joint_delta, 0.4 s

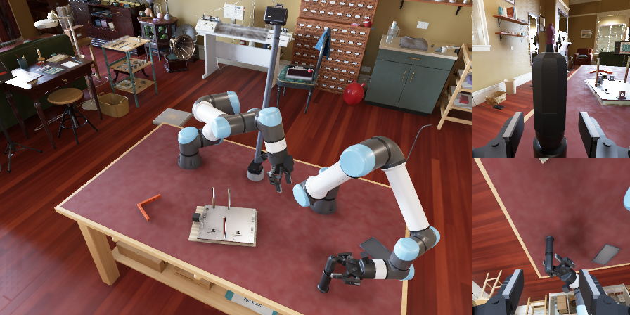R joints 48 36 36 90 82 -26, 462 282 430, 10 32 -94, -97 26 -1, 60. L joints -58 32 104 45 34 1, 534 550 143, 40 -92 -1, -92 -40 0, 60. Camera 1371 488 1252, -72 -33 -61, -42 91 2

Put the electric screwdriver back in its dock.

L461504464467540498500
